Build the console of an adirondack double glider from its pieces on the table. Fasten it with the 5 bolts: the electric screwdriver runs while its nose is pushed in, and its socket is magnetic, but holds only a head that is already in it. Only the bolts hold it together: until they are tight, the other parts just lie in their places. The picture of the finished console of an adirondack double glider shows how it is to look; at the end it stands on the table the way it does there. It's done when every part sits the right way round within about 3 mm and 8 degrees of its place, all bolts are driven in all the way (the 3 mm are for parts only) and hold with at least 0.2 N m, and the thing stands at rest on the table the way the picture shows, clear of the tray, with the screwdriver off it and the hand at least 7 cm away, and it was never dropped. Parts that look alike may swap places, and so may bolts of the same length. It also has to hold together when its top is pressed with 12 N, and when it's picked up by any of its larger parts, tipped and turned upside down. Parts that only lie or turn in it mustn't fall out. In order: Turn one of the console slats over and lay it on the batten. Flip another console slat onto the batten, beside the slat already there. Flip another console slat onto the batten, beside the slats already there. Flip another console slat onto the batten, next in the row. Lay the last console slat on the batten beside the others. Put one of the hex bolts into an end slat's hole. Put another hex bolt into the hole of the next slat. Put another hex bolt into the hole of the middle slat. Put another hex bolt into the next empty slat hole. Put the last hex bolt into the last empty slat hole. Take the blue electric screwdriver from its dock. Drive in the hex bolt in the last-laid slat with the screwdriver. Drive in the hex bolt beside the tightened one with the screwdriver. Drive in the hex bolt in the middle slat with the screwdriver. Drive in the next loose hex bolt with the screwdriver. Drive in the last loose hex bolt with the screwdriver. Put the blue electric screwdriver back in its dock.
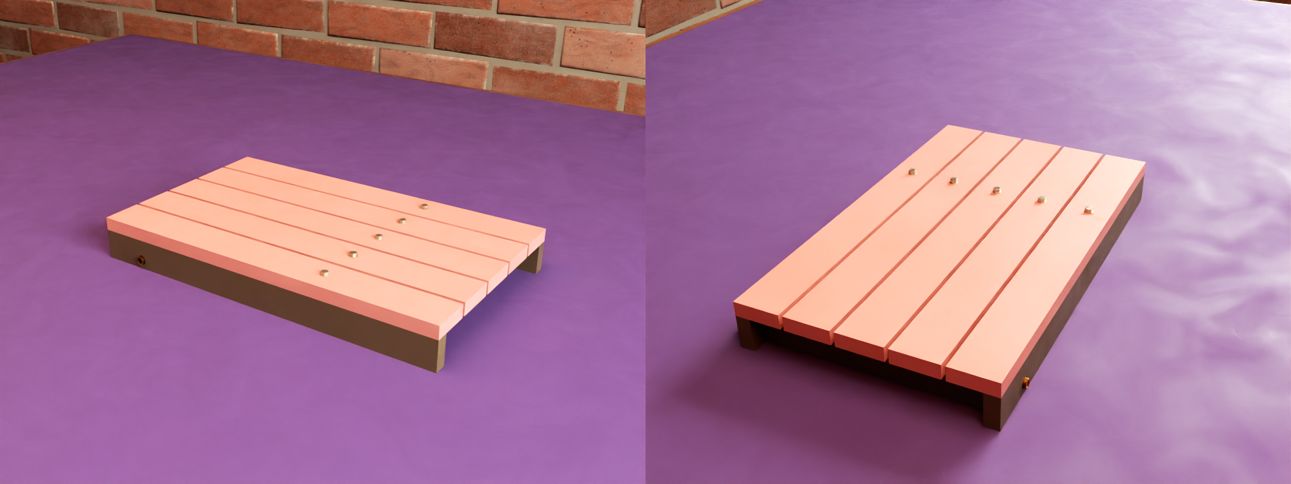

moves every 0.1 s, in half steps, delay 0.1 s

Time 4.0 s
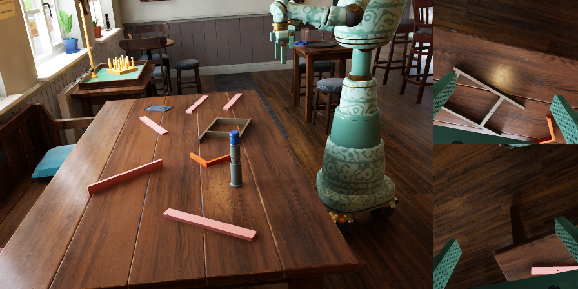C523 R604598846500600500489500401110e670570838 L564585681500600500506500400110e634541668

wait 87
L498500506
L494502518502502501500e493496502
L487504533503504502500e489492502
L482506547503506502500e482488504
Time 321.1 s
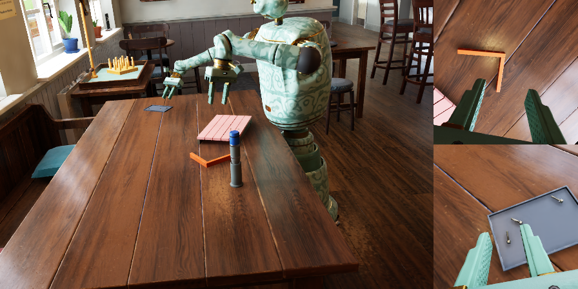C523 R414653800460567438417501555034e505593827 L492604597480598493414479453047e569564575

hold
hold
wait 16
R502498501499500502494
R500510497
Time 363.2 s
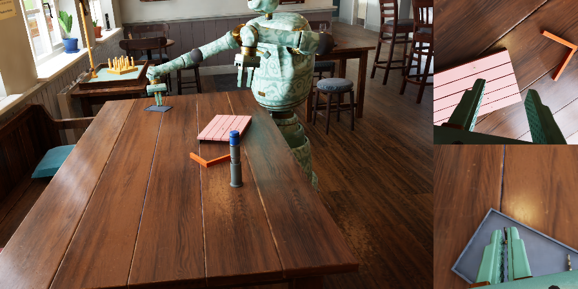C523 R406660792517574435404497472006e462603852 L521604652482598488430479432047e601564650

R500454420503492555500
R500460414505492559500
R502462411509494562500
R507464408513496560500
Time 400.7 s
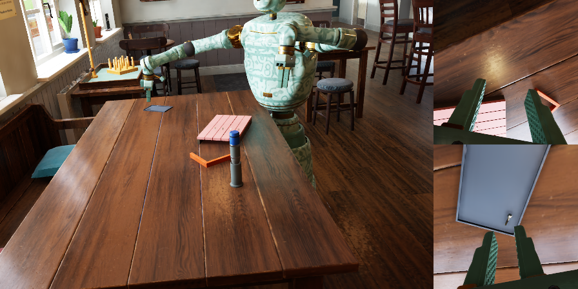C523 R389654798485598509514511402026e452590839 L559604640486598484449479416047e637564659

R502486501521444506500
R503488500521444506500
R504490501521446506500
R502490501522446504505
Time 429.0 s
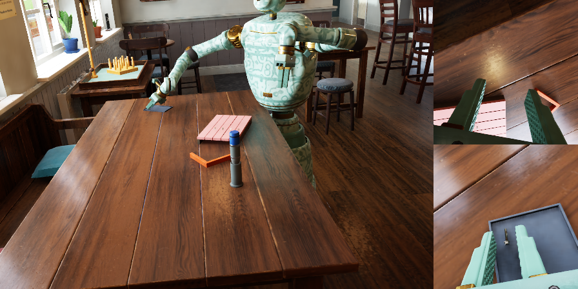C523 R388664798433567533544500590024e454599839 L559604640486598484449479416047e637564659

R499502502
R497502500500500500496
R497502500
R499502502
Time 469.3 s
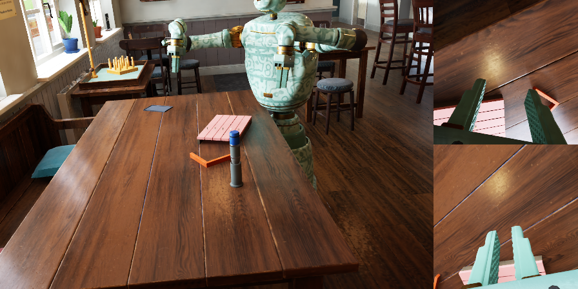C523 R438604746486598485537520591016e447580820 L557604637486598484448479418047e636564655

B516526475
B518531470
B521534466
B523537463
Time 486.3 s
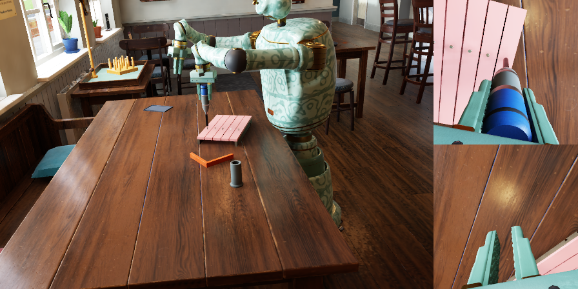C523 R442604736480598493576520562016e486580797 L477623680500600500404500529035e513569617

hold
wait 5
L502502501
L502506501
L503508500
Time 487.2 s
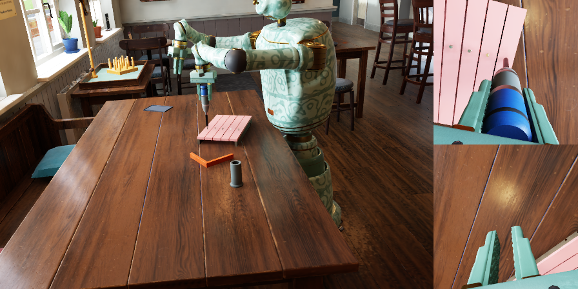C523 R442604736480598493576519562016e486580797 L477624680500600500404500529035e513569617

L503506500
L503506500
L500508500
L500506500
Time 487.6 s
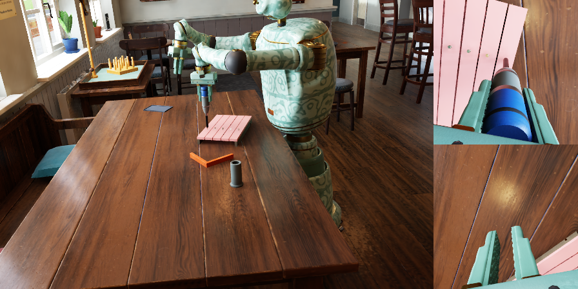C523 R442604736480598493576520562016e486580797 L478625680499600500404499529035e513570617

hold
L503504500
L503506500
hold
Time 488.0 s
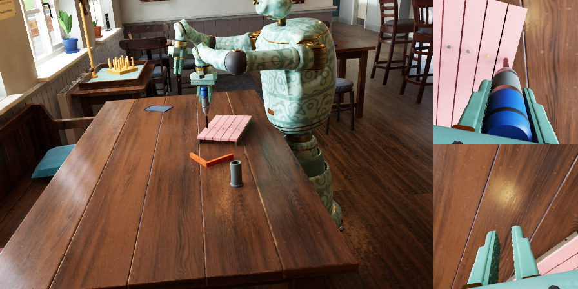C523 R442604736480598493576520562016e486580797 L478626680500600500404500529035e513570617

L501504498
hold
L501506498
hold
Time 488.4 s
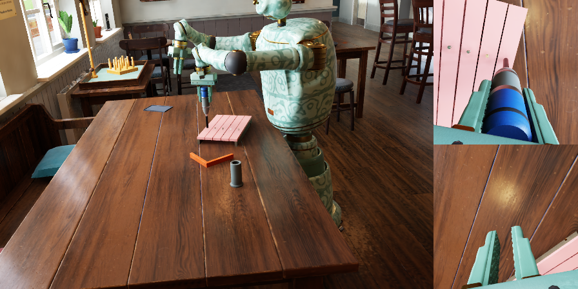C523 R442604736480598493576520562016e486580797 L478626680500600500404499529035e513571617

hold
hold
L500506500
hold
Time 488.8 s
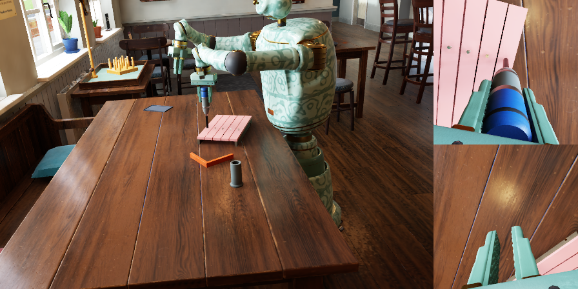C523 R442604736480598493576520562016e486580797 L478626680500600500404499529035e513571616

hold
hold
hold
Le502488501
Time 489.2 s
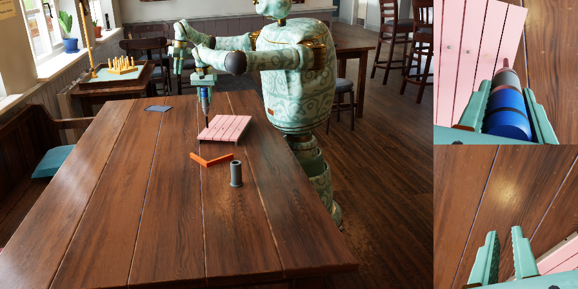C523 R442604736480598493576520562016e486580797 L478626680500600500404500529035e513571617

hold
hold
L501508498
hold
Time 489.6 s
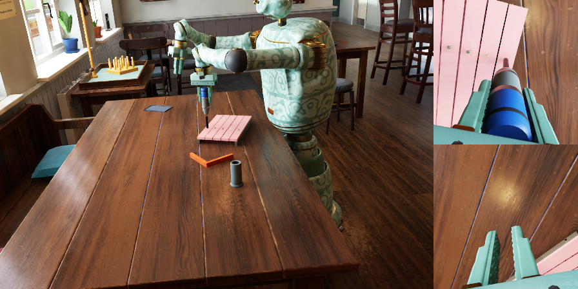C523 R442604736480598493576520562016e486580797 L478627680500600500404500529035e513569617

hold
hold
hold
L500506500
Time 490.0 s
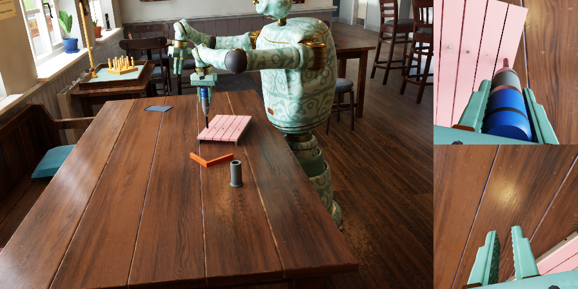C523 R442604736480598493576520562016e486580797 L478627680500600500404500529035e513569617

hold
hold
L503506500
hold
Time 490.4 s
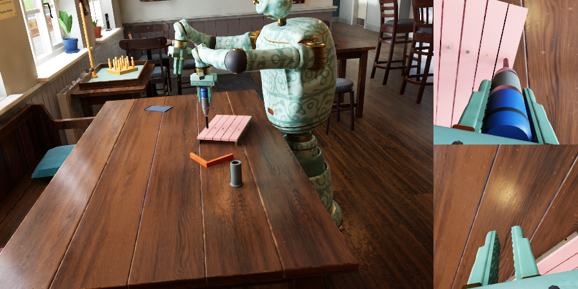C523 R442604736480598493576520562016e486580797 L477627680500600500404500529035e513569617

L501506498
hold
hold
L500506500
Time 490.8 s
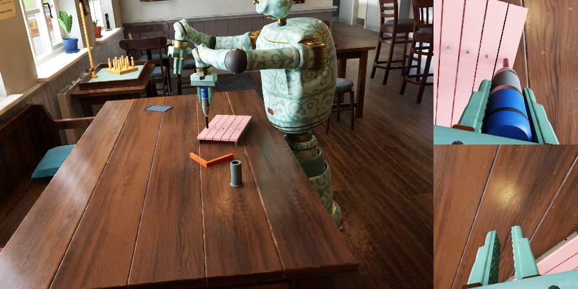C523 R442604736480598493576520562016e486580797 L478627680500600500404499529035e513570617

hold
hold
L501506498
hold
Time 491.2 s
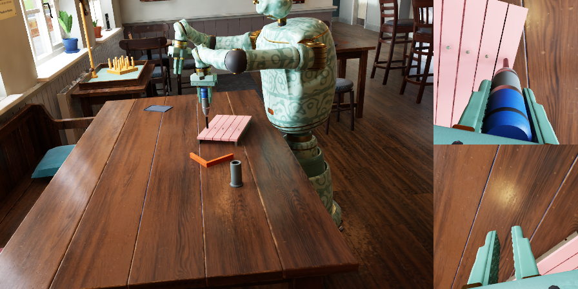C523 R442604736480598493576520562016e486580797 L477627680500600500404500529035e513570617

hold
hold
L500508500
hold
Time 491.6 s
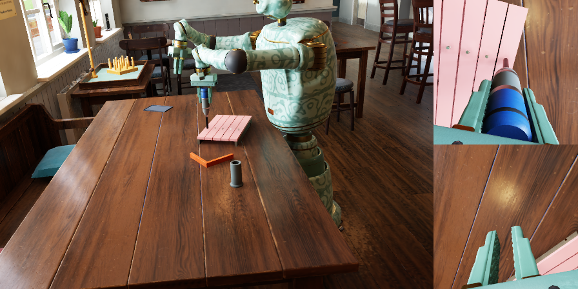C523 R442604736480598493576520562016e486580797 L478627680500600500404500529035e513570617

L501506498
hold
hold
hold
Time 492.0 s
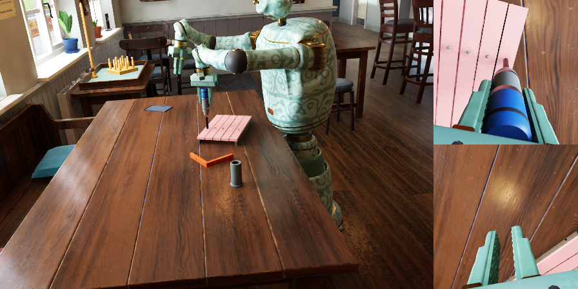C523 R442604736480598493576520562016e486580797 L478627680500600500404500529035e513570617

hold
hold
L500506500
hold
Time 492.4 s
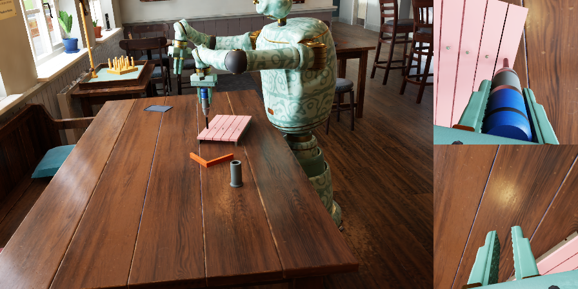C523 R442604736480598493576520562016e486580797 L478628680500600500404500529035e513570617

hold
L501506498
hold
hold
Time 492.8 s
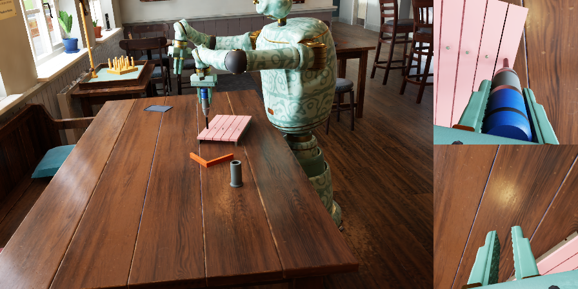C523 R442604736480598493576520562016e486580797 L478628680500600500404500529035e513570617

hold
L500508500
hold
L501506498
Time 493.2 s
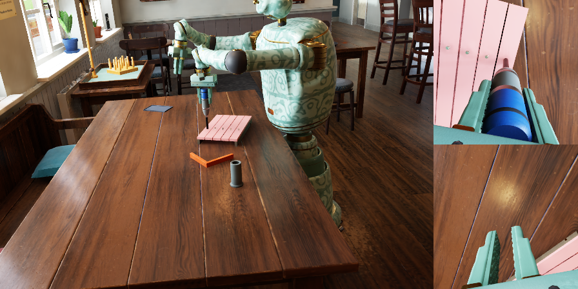C523 R442604736480598493576520562016e486580797 L477628680500600500404500529035e513570617

hold
hold
hold
hold
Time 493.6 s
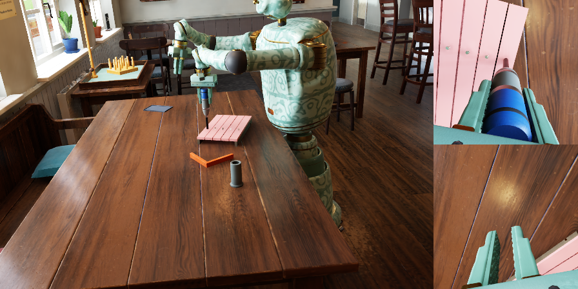C523 R442604736480598493576520562016e486580797 L478628680500600500404500529035e513570617

hold
Le499490502
hold
hold
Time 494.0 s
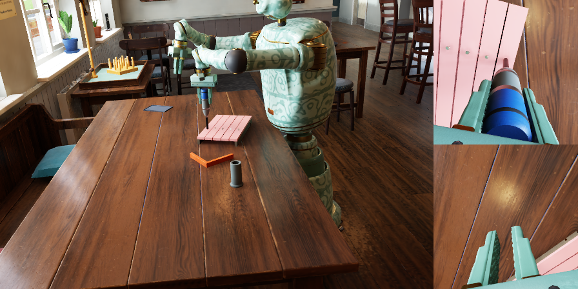C523 R442604736480598493576520562016e486580797 L478628680500600501404500529035e513569617

hold
hold
L501506498
hold
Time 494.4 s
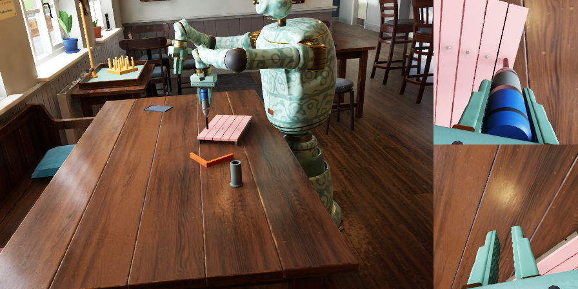C523 R442604736480598493576520562016e486580797 L478628680500600500404500529035e513569617

hold
hold
hold
hold
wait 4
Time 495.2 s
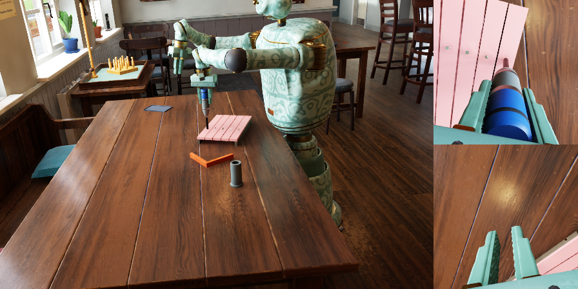C523 R442604736480598493576520562016e486580797 L478628680500600500404499529035e513569617

hold
hold
L500502500
L500498500
L502494501
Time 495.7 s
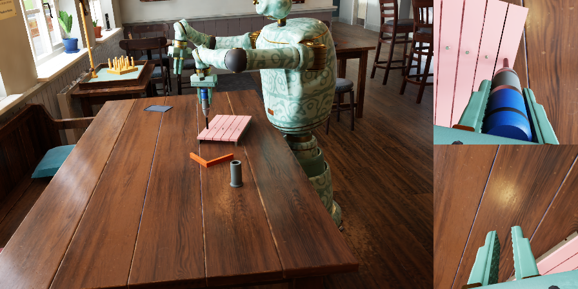C523 R442604736480598493576520562016e486580797 L477628680500600500404500529035e513569617

L503490500
L501480498
L507470498
L528472493
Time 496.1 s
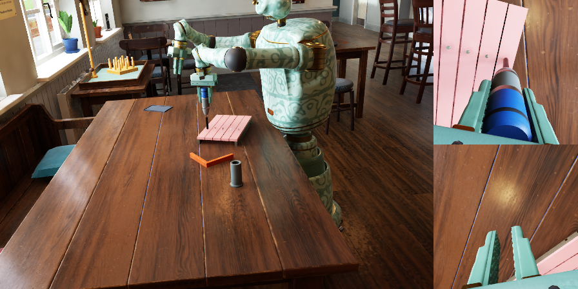C523 R442604736480598493576519562016e486580797 L477626680500600500404500529035e513567617

L544480488
L544494485
L533504490
L518506496
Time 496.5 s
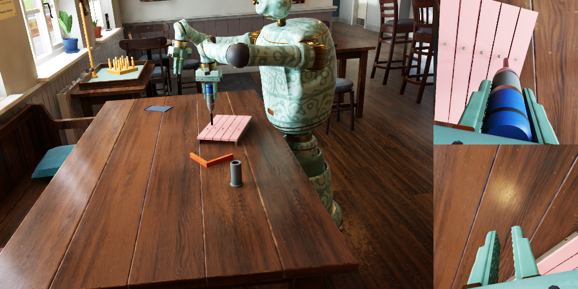C523 R442604736480598493576520562016e486580797 L484622678499600500404499529035e515563612

hold
L503498500501500498500
hold
hold
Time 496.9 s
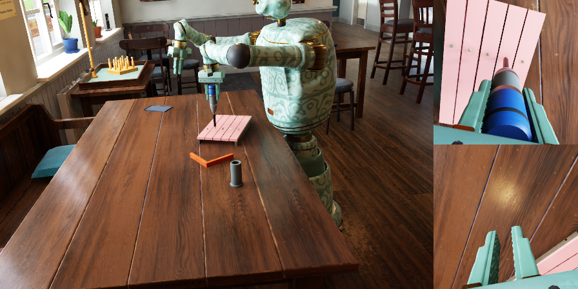C523 R442604736480598493576520562016e486580797 L487623677500600500404500529035e516564611

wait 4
L500498500
L500502500
L501506498
L501508498
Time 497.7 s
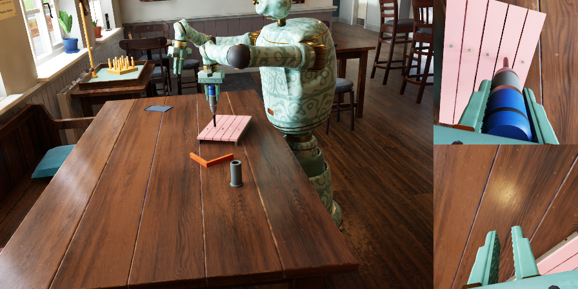C523 R442604736480598493576520562016e486580797 L486624677500600501404500529035e516564611

L500506500
L500506500
L502508501
hold
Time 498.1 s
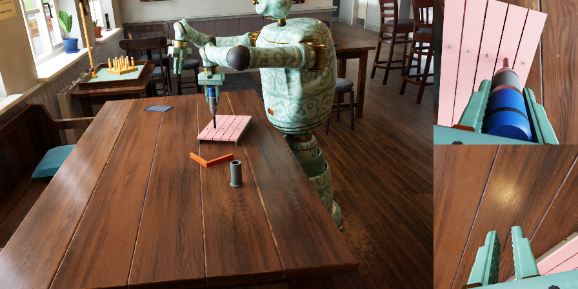C523 R442604736480598493576520562016e486580797 L486626677500600501404500529035e515566611

L503504500
L500504500
L500506500
hold
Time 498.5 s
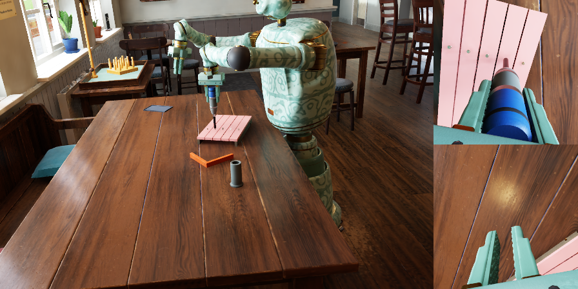C523 R442604736480598493576520562016e486580797 L486626677500600501404500529035e515566611

hold
hold
L501506498
hold
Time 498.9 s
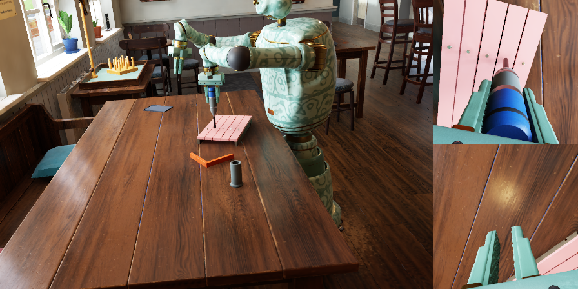C523 R442604736480598493576520562016e486580797 L486626677500600501404500529035e515566611

hold
hold
hold
hold
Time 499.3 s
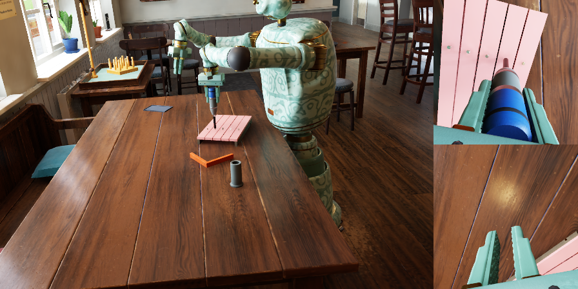C523 R442604736480598493576520562016e486580797 L486626677500600501404500529035e515566611

hold
hold
hold
Le500486503
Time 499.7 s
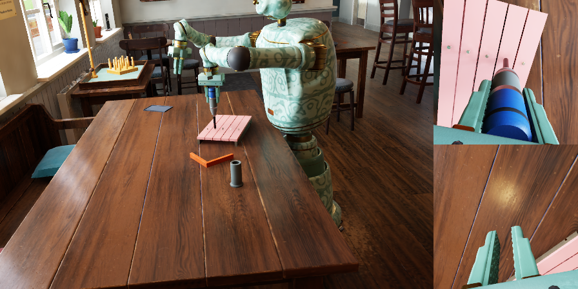C523 R442604736480598493576520562016e486580797 L486627677500600501404500529035e515566611

L502506501
hold
hold
hold
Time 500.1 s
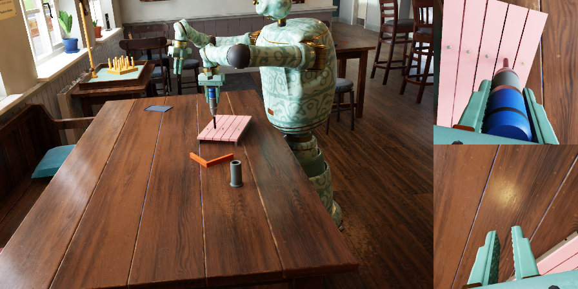C523 R442604736480598493576520562016e486580797 L486627677500600500404500529035e516564611

L501506498
hold
hold
hold
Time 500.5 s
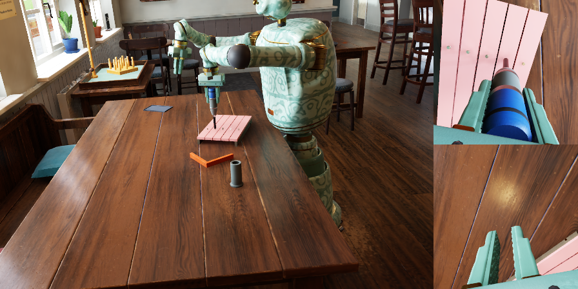C523 R442604736480598493576520562016e486580797 L486627677500600501404500529035e516564611

hold
L502506501
hold
hold
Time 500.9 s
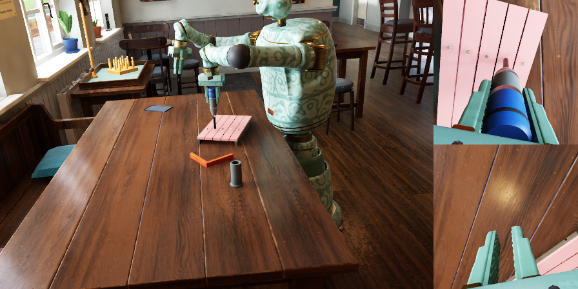C523 R442604736480598493576520562016e486580797 L486627677500600500404500529035e516564611

hold
L501506498
hold
hold
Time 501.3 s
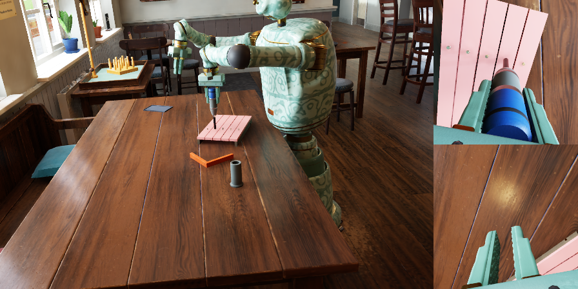C523 R442604736480598493576520562016e486580797 L486627677500600501404500529035e516564611

hold
L502506501
hold
L500506500
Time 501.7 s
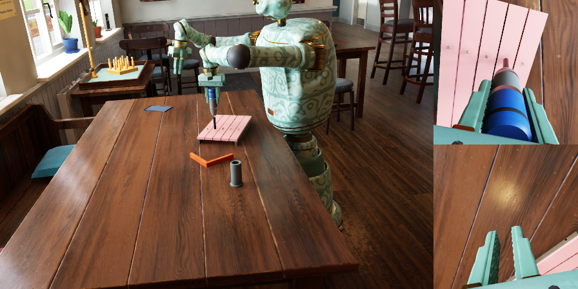C523 R442604736480598493576520562016e486580797 L486627677500600500404500529035e516565611

hold
hold
L503506500
hold
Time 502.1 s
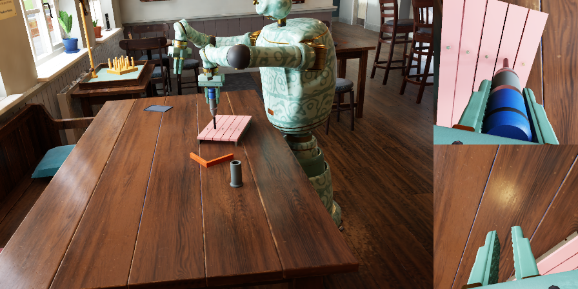C523 R442604736480598493576520562016e486580797 L486627677500600501404500529035e515565611

hold
L500506500
L500508500
hold
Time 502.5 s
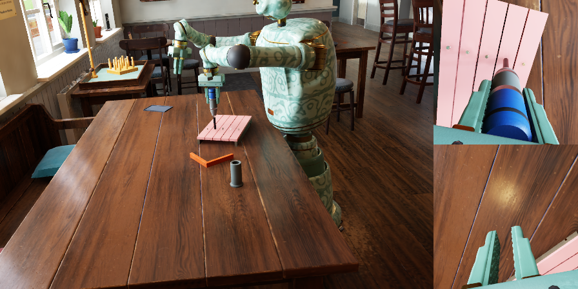C523 R442604736480598493576520562016e486580797 L486628677500600501404500529035e515565611

hold
hold
hold
hold
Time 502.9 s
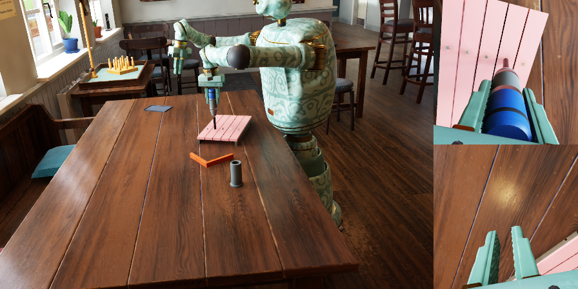C523 R442604736480598493576520562016e486580797 L486628677500600501404500529035e515565611

hold
hold
hold
hold
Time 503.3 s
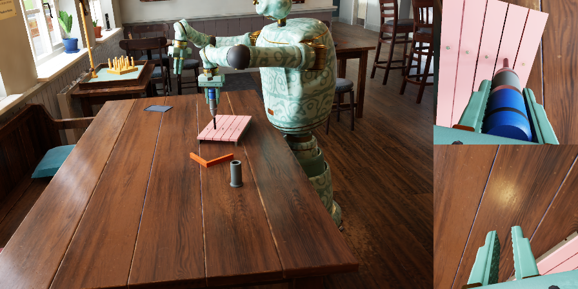C523 R442604736480598493576520562016e486580797 L486628677500600501404500529035e515565611

L503508500
hold
L500506500
hold
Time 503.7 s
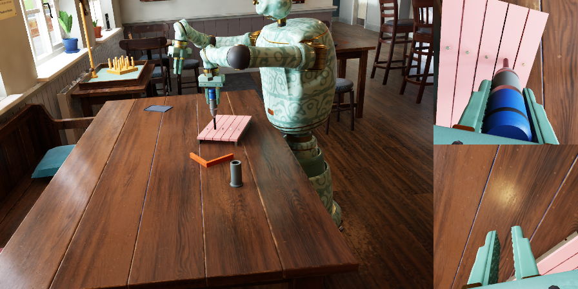C523 R442604736480598493576520562016e486580797 L486628677500600501404500529035e515565611

hold
hold
L503506500
hold
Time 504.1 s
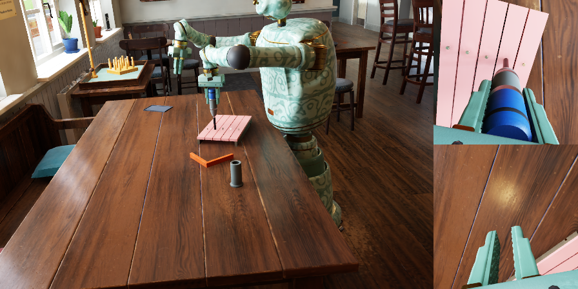C523 R442604736480598493576520562016e486580797 L486628677500600500404500529035e515565611

hold
L500508500
L500508500500502500500
hold
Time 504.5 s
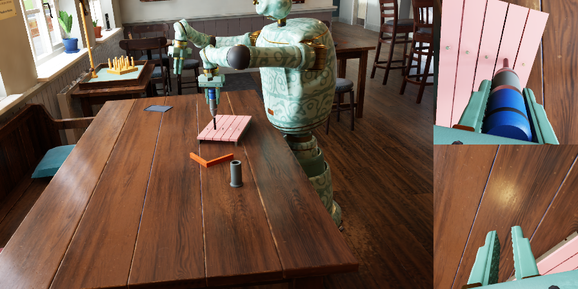C523 R442604736480598493576520562016e486580797 L486628677500600500404500529035e515565611

hold
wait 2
Le502490501
hold
hold
